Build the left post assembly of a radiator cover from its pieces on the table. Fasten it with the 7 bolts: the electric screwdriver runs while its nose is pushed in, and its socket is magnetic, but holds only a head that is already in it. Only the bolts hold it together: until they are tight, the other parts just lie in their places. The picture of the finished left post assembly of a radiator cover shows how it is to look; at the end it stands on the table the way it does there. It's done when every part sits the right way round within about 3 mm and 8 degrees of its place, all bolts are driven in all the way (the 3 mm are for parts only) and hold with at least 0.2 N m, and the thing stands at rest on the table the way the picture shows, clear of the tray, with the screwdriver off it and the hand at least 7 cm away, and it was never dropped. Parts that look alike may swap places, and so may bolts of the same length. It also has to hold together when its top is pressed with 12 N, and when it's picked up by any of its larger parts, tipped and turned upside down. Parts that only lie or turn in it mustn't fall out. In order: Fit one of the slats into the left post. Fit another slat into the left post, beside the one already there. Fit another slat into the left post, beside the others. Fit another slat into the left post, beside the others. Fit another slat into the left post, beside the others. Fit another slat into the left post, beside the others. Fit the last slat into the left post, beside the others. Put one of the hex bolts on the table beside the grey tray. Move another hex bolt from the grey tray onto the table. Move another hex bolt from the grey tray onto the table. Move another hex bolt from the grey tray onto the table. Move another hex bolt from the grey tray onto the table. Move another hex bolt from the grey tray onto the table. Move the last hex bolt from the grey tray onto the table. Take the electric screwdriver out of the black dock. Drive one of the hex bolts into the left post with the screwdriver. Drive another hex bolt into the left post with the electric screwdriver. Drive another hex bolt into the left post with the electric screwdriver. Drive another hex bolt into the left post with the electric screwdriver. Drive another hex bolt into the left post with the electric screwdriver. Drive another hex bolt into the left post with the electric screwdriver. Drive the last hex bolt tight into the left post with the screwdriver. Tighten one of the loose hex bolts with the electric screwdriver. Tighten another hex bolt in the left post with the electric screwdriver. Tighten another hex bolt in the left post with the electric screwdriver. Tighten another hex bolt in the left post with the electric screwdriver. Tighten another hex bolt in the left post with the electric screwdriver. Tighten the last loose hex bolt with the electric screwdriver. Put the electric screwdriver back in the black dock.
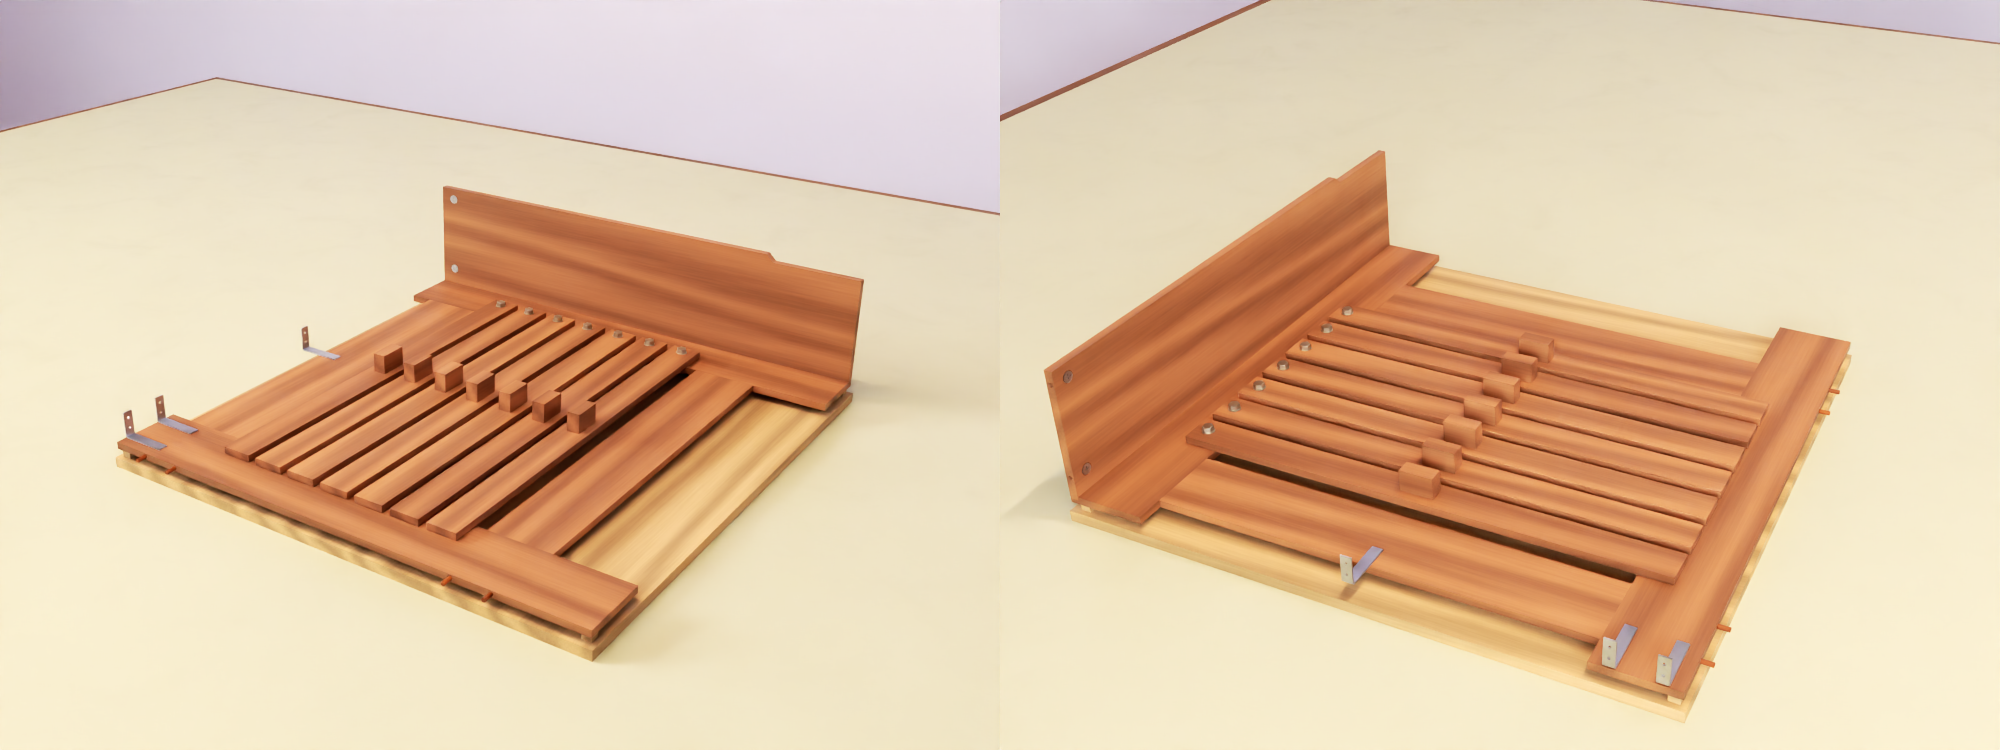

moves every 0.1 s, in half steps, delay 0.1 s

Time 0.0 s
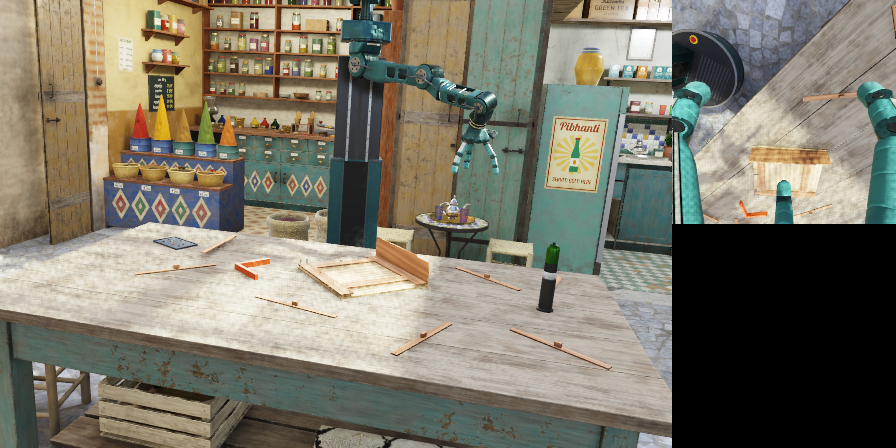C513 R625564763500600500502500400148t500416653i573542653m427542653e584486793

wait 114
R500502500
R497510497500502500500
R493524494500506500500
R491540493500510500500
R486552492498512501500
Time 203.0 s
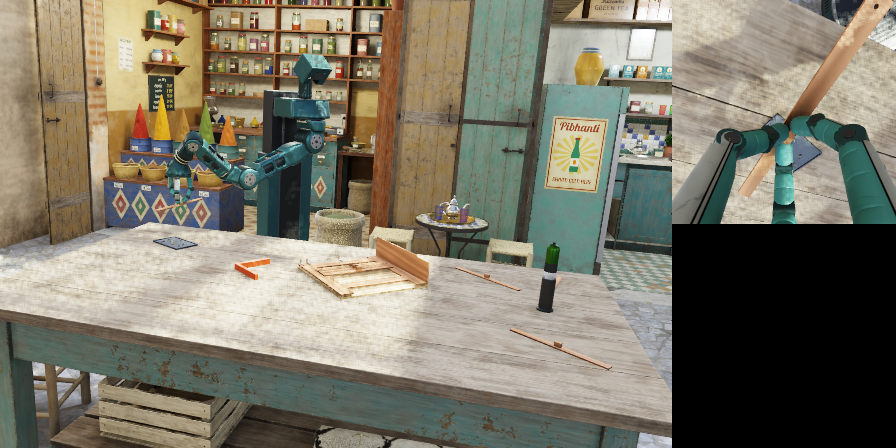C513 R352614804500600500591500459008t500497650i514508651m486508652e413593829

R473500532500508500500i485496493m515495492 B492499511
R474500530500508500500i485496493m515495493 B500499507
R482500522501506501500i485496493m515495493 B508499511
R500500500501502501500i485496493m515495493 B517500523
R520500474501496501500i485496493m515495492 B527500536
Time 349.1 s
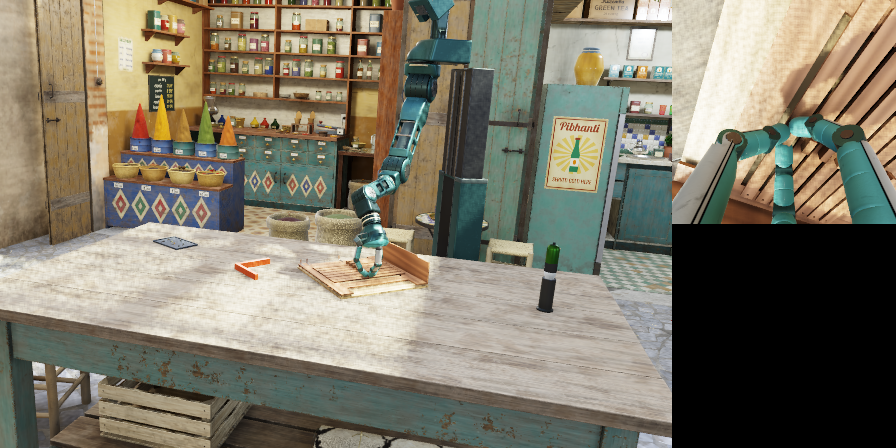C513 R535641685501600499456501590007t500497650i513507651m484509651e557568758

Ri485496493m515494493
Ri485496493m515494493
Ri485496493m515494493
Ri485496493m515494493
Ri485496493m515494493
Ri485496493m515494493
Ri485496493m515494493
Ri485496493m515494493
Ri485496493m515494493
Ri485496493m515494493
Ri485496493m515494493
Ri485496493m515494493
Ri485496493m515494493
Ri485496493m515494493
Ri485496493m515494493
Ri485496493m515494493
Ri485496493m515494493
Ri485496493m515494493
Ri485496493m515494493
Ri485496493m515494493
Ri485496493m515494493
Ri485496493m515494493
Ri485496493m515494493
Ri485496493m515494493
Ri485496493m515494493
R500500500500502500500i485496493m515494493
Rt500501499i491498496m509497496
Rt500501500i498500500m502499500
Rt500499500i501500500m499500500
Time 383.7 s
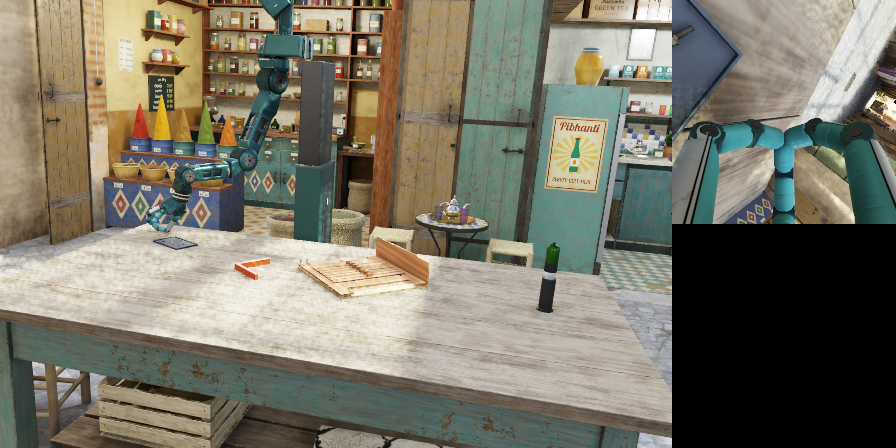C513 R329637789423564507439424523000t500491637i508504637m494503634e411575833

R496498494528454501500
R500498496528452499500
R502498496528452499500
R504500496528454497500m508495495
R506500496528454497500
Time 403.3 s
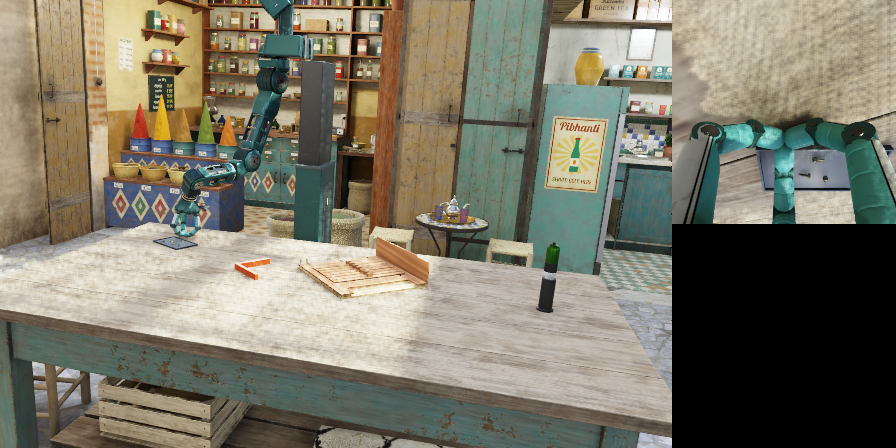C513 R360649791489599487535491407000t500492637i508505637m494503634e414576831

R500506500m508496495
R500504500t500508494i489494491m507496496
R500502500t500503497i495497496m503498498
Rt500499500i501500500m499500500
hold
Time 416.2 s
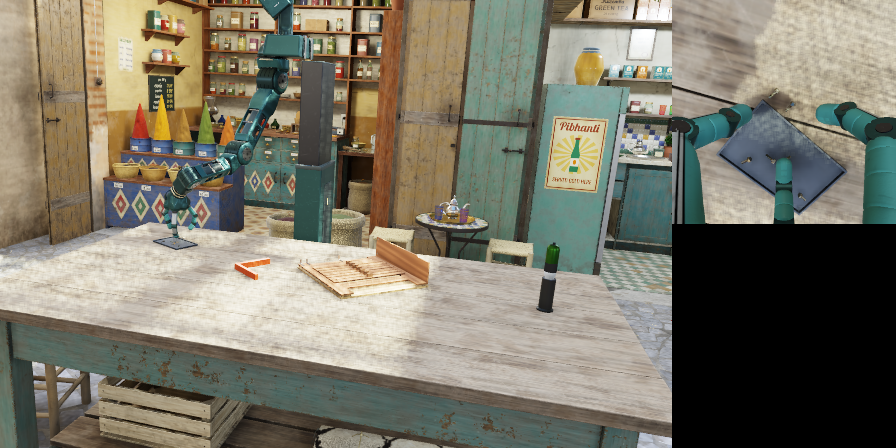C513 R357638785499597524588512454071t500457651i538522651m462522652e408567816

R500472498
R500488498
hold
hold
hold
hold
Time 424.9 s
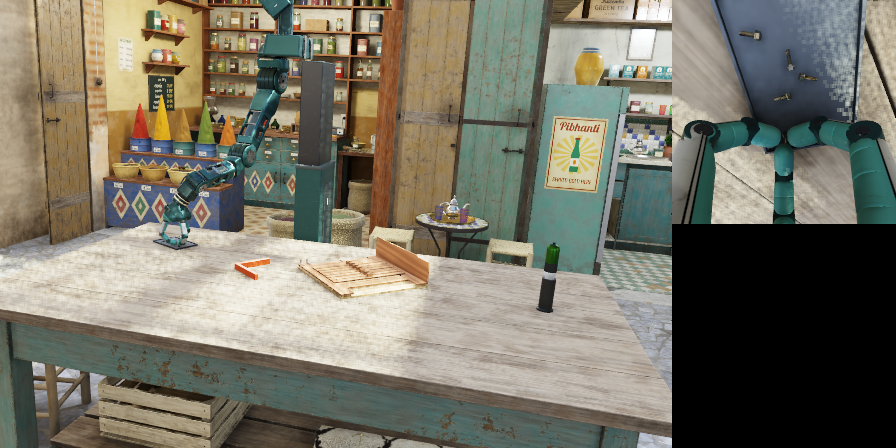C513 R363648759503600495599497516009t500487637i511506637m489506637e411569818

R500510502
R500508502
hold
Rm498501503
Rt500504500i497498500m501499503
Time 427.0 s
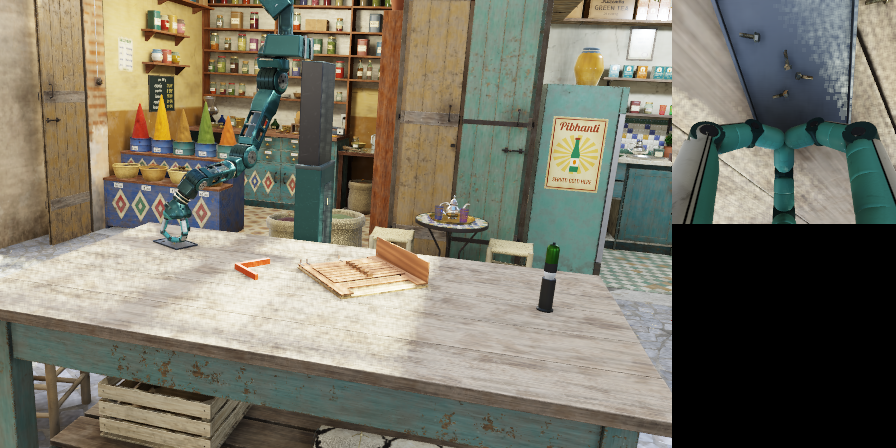C513 R363645759504600495599497517000t500491636i509505636m495503634e412570820

Rt500508494
Ri489494491m508495494
Ri488494490
hold
Rm509495494
Rt500509493
R500494504498506498500
R500488508498516496500
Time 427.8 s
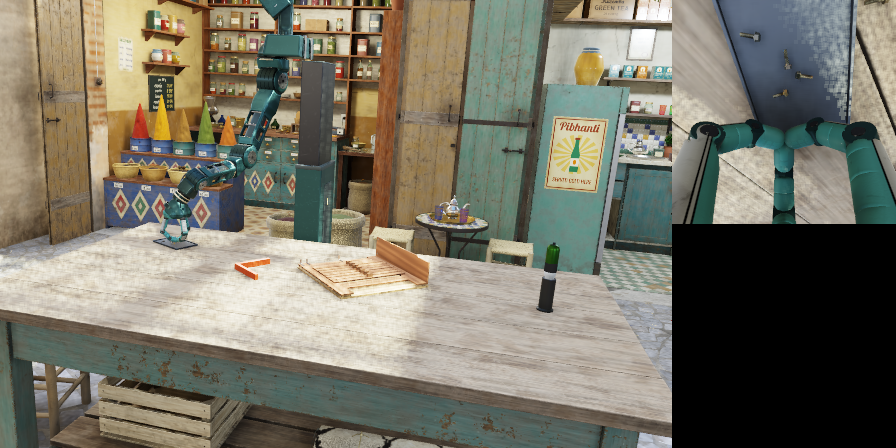C513 R363644760504600494599497515000t500491636i509505636m495503634e412571820

R502490518496528494500
R501496526496538494500
R499500530496548494500
R497500532496552494500
R499500534496554494500
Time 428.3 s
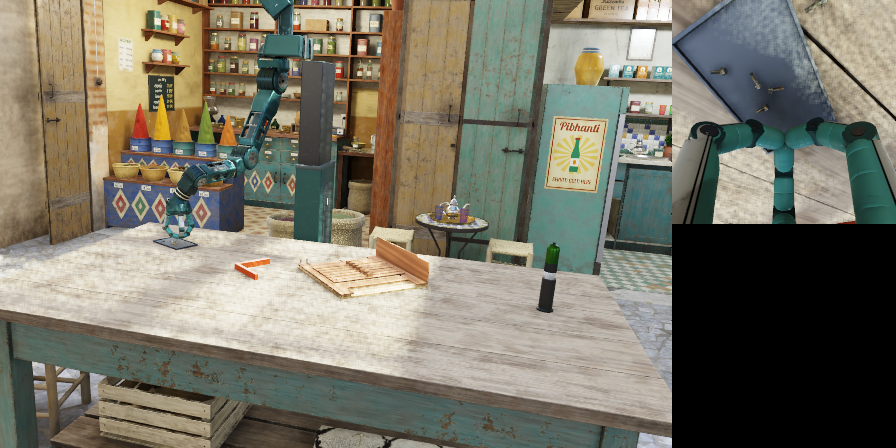C513 R363643765506599489598492483000t500491636i509505636m495503634e413572822

R501500536498554496500
R501500538498554498500m508496494
R497500540498554500500m508496494
R497502542498556500500
R501502542500556502500
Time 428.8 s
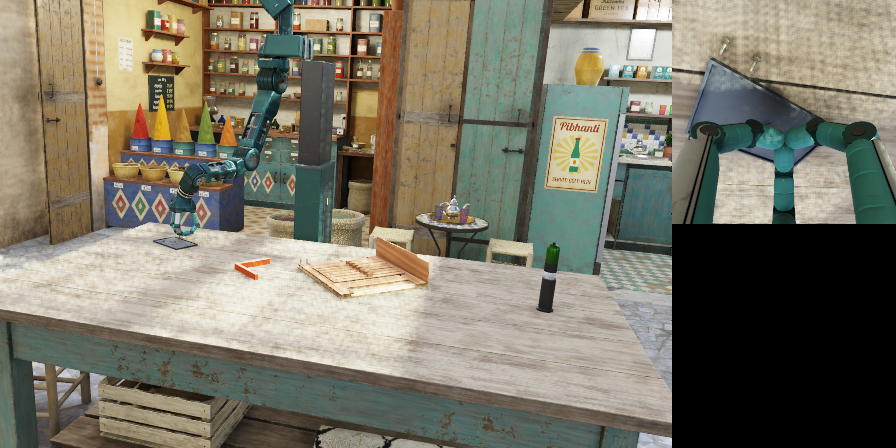C513 R363643775501599483577488437000t500491636i509505636m495503634e414574826

R503502540502550502500m508496495
R503504538502546504500m508496495
R503506534502540504500m508496495
R501508528502532504500m508496495
R500514520502522502500i488494490m508496495
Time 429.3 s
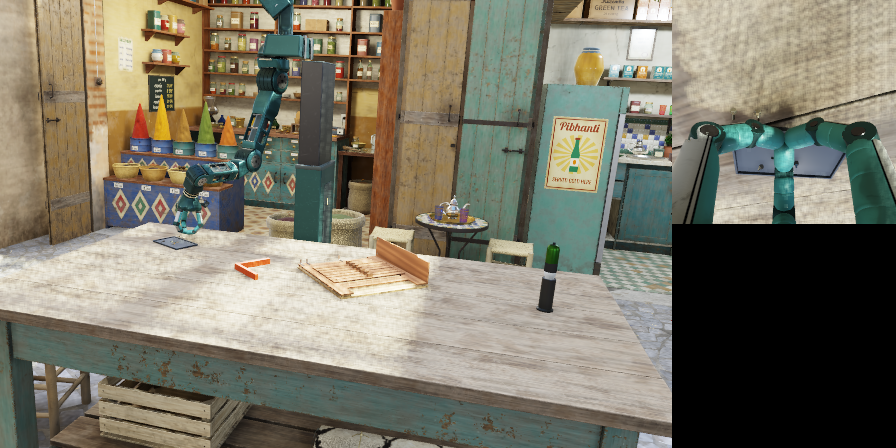C513 R363644786490598485541491409000t500491636i509505636m495503634e415576830

R502520512502514500500i488494490m508496495
R502516504i488494490m508496495
R500506500500502500500i488494490m508496495
R500500500i488494490m508496495
Ri488494490m508496495
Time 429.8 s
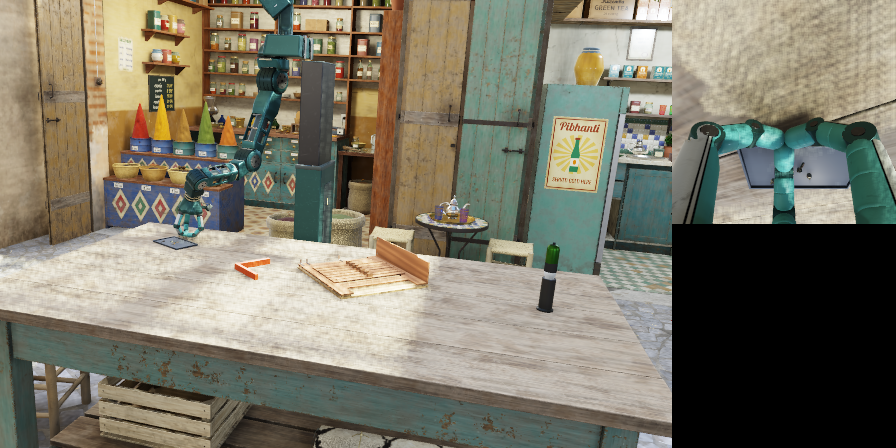C513 R363647788489599487535491407000t500491636i509505636m495503634e415575830

Rm508496495
Rt500509492m508496495
Rm508496495
Rm508496495
Rm508496495
Rm508496495
Rm508496495
R500504500m508496495
R500508500i488494489m508497495
R500510500i488494489
R498510500i488494490m508497496
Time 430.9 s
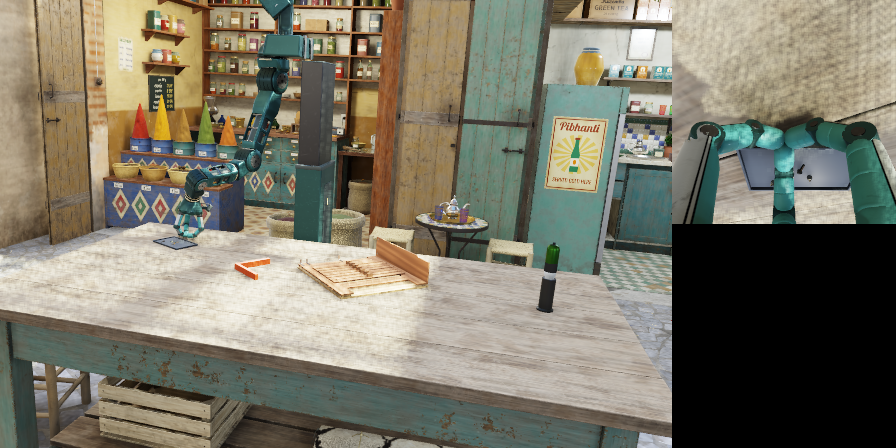C513 R363648788489599487535492407000t500491636i509505636m495503634e415575830

R498508500i488494490m508497496
R500504500i488494490m508497496
R502502502t500505496i493497495m504498498
Rt500500499i499500500m501500500
Rt500499500i501500500m499500500
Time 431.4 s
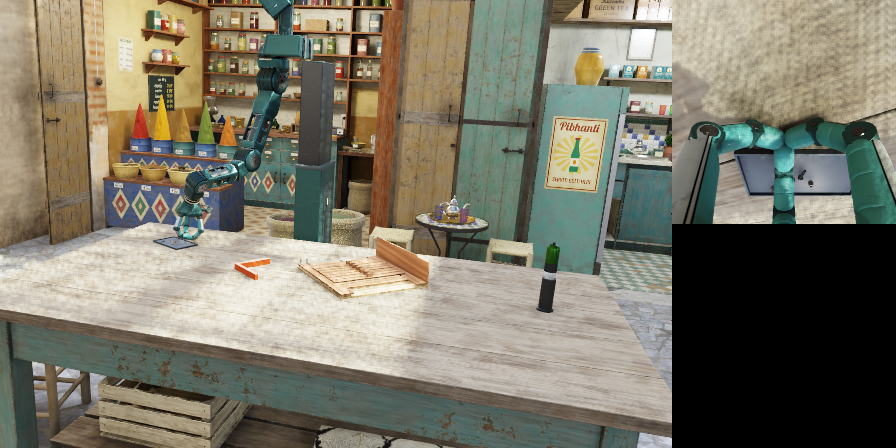C513 R363650788489599487535491407000t500491636i509505636m495503634e415575830

Rt500498500i502501500m498501500
Rt500497500i503502500m497502500
R500500500
Rt500498500i501500500m497502501
hold
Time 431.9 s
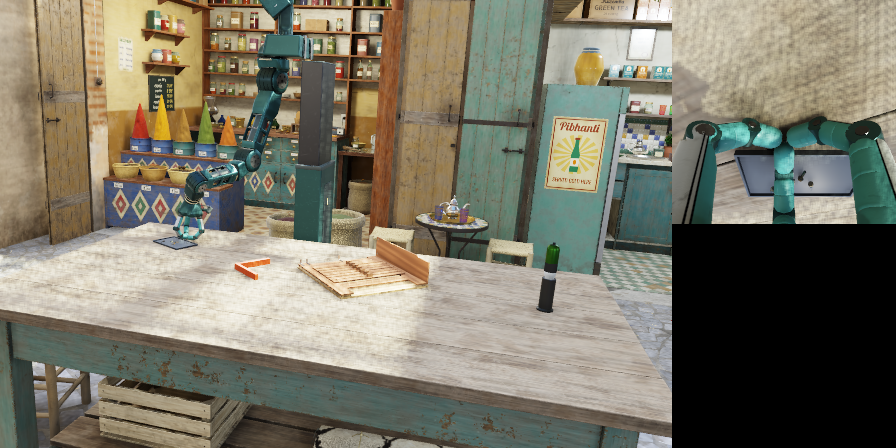C513 R363650788489599487535492407006t500488636i511507636m492505634e415575830

R500498500
R500496500m499501501
R500490500
R498484498m499501501
R500470498
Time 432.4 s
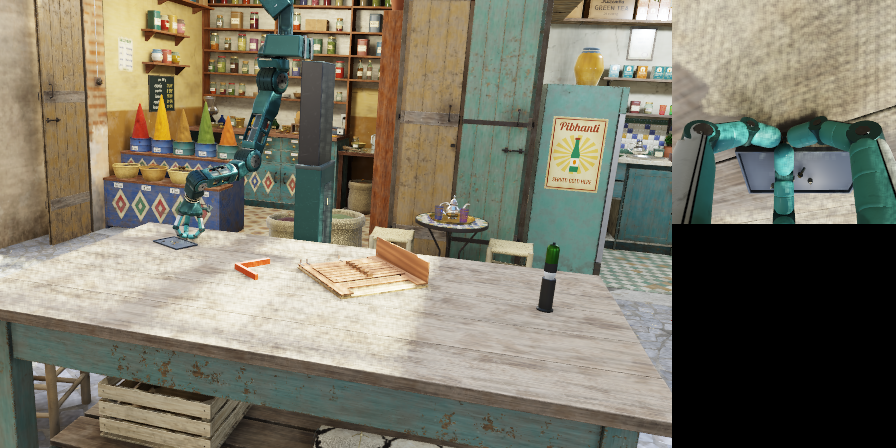C513 R363648788489599487535492407008t500487636i511506636m490506636e415575830

R502450500
R504448502
R502464502
R500482502
R500494500500500500500
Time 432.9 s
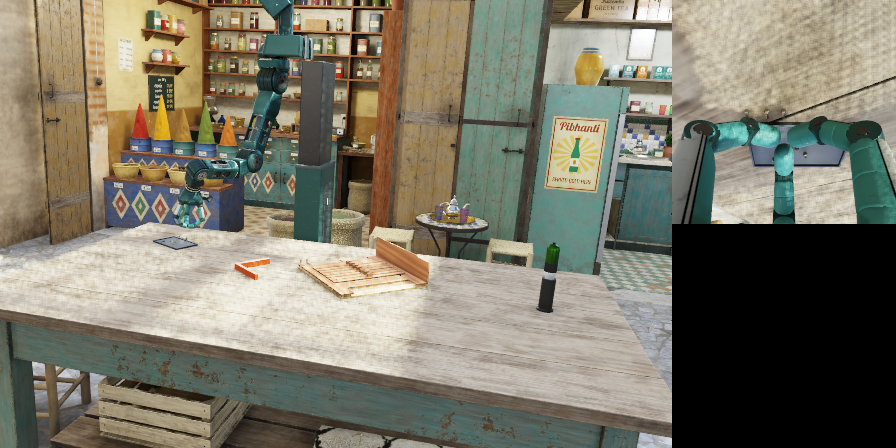C513 R364638788489599487535491407008t500487636i511506636m490506636e416576831

hold
hold
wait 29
R498500502 B496500498
R496500506 B488500493
R496498508500502500500 B484500489
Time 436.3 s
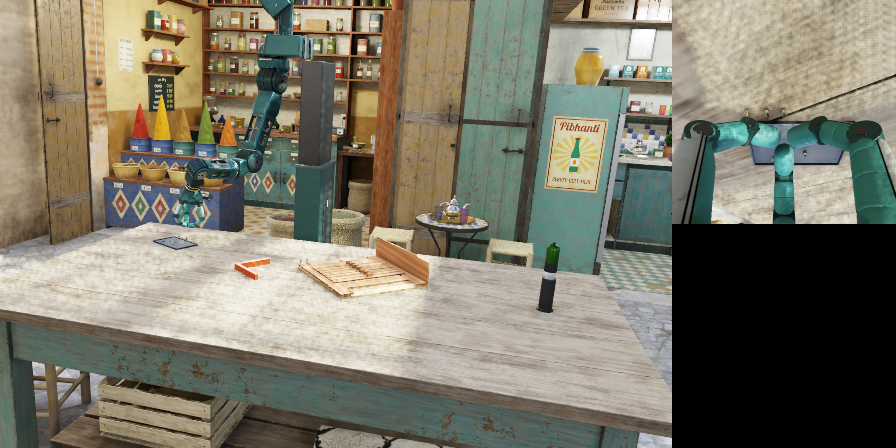C513 R364638788489599487535491407008t500487636i511506636m490506636e418576831

R500498508 B488500491
R502498502 B501500494
B519500493
R488504502 B536500488
R482506508500502498500 B547499483
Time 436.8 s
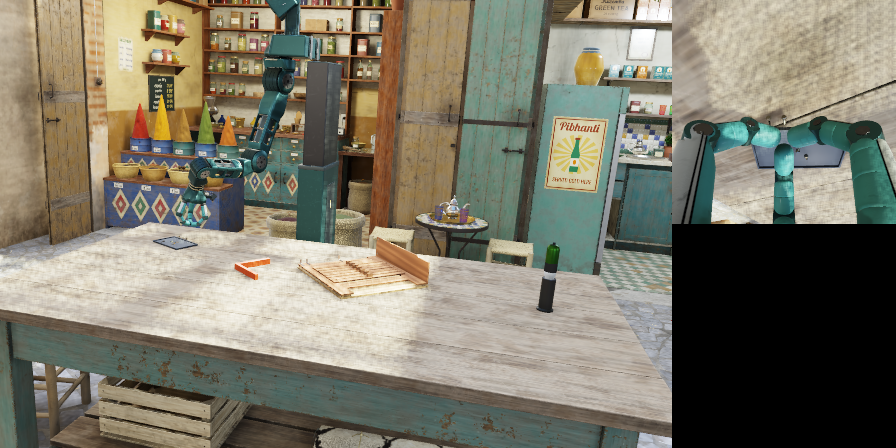C513 R364637791488598487532492405008t500487636i511506636m490506636e417576833

R484504512500504498500 B552499481
R494500510 B551499482
R504496502 B543500485
R508498496 B529500490
R511498489500498502500 B514500496
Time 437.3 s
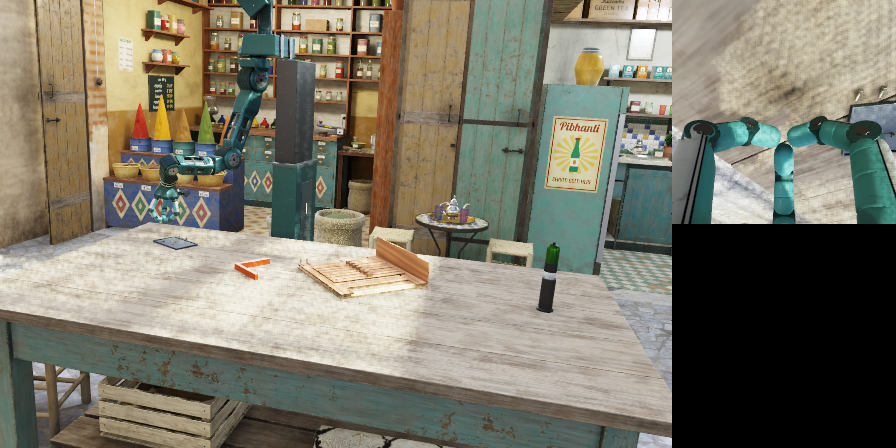C513 R332638808488599488523491403008t500487636i511506636m490506636e389576844

R517498481500494502500 B509500509
R524496470500490502500 B515500525
R523498462500490500500 B522501535
R511504471500492498500 B521501531
R496504494 B511500515
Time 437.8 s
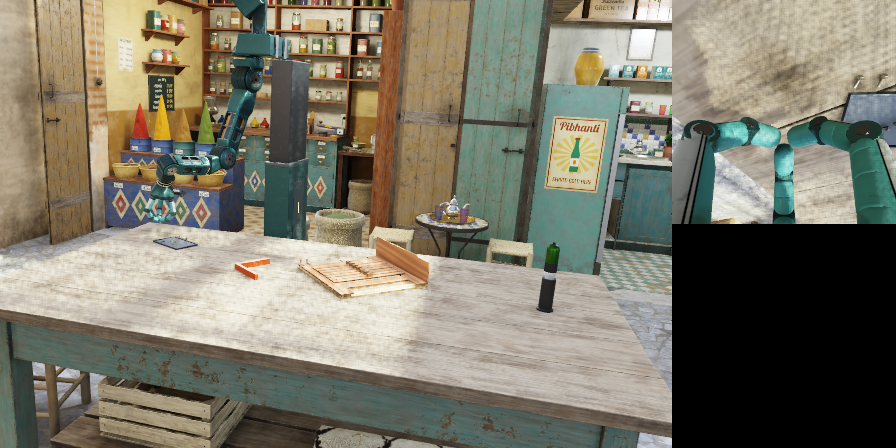C513 R333637797489598487536492407008t500487636i511506636m490506636e383576841

R488500518500504500500
R492496526500508502500
R496496520500508502500
R494500512
R492502504
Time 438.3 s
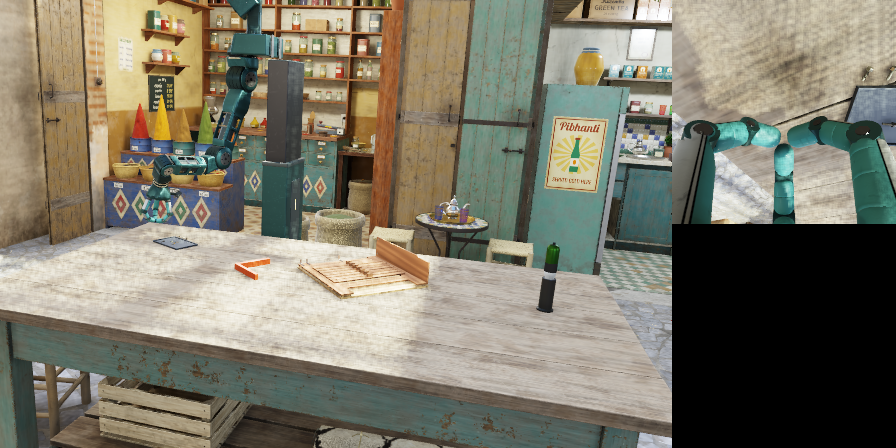C513 R330637800488598487534492406008t500487636i511506636m490506636e382576843

hold
hold
hold
hold
hold
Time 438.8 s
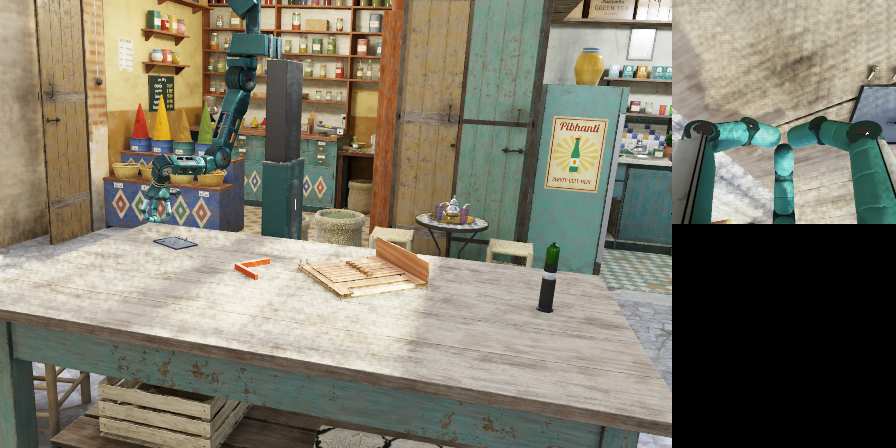C513 R329637800489598487534492406008t500487636i511506636m490506636e382576843

hold
hold
E501500
E514500
E536500
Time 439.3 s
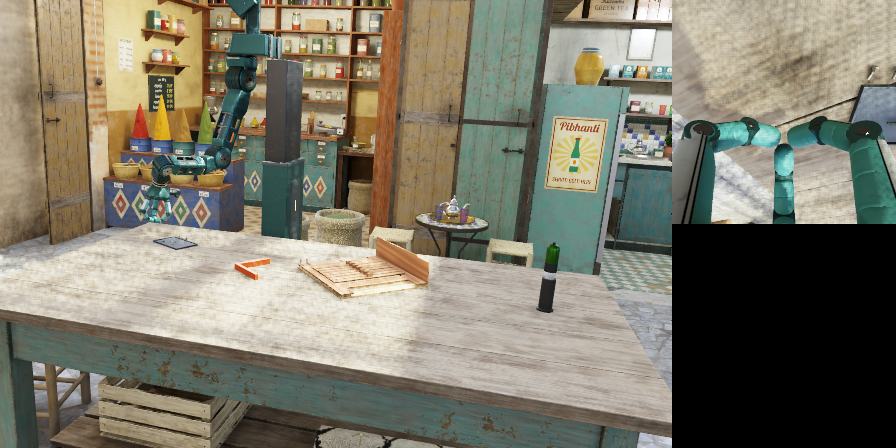C513 R329638800489599487534491406008t500487636i511506636m490506636e382576843

E557500
E559500
E542500
hold
hold
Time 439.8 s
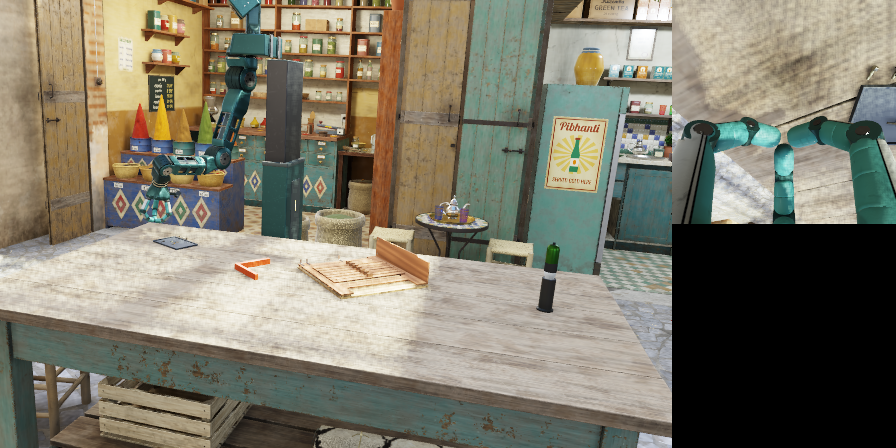C513 R329638800489598487534491406008t500487636i511506636m490506636e382576843

hold
hold
hold
hold
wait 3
R501494496500494500500
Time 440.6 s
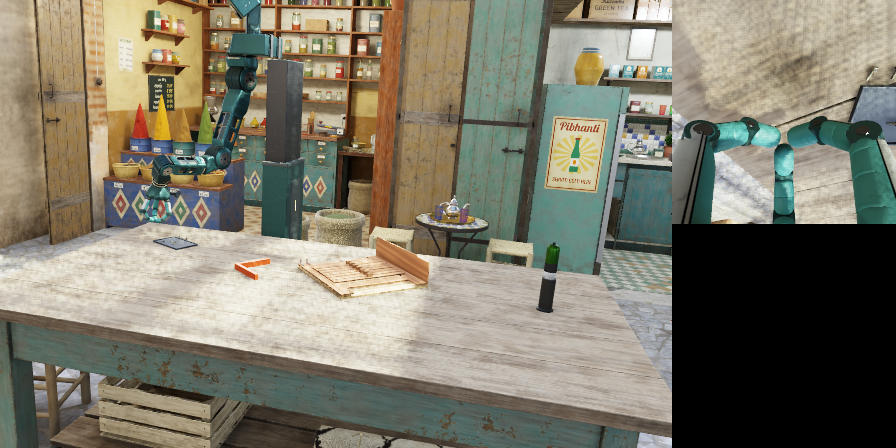C513 R329638800489598487534491406008t500487636i511506636m490506636e382576843

R502488492500486500500
R506490487502474501500
R511496482502462501500
R514500479504454501500
R515502477506450502500
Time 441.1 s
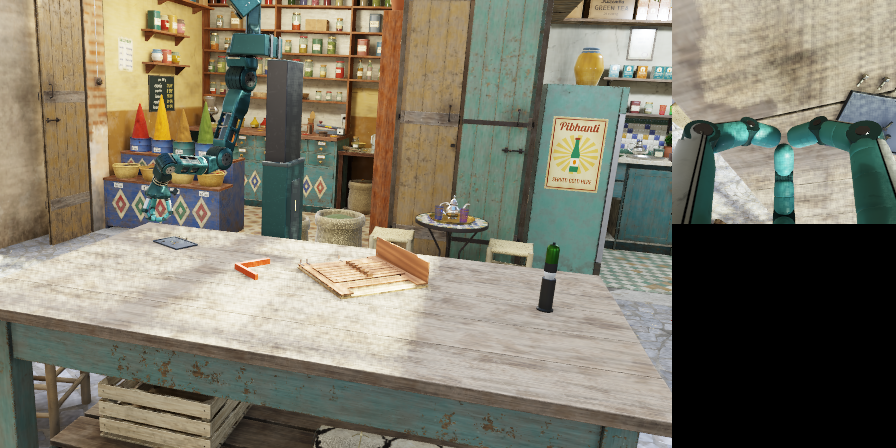C513 R331636797492599486554493416008t500487636i511506636m490506636e384577843

R516502473506446502500
R518502474504446501500
R518502472504444501500
R519502468505444504500
R520502466505446504500
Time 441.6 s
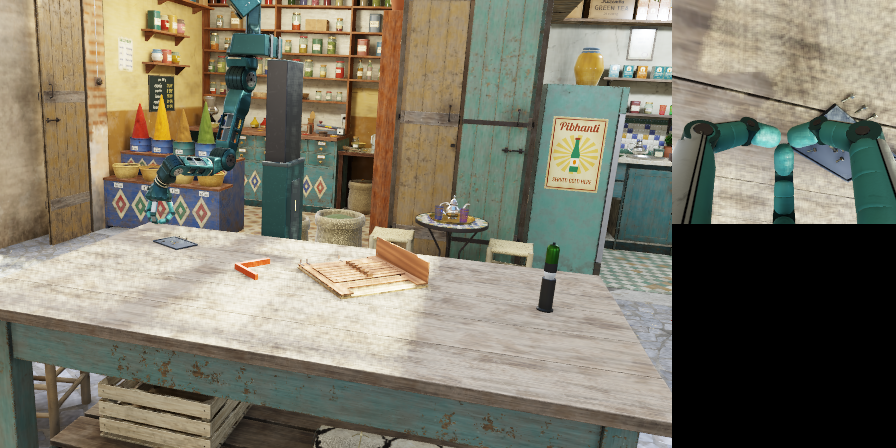C513 R335636789497599488588497453008t500487636i511506636m490506636e387578844

R519504468503446503500
R519504468503446503500
R521502469503446505500
R521502470505446505500
R521504470505446504500
